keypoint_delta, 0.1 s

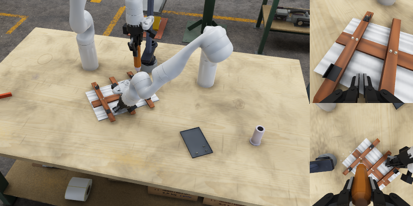R -81 753 1088, 1 100 0, -32 0 -95, 30. L -167 981 942, -41 82 41, 67 -4 74, 8. Camera 1014, 0 71 70, 100 0 0

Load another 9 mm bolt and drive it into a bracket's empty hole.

R500507501489500471509500529 L501503499505501503499502497
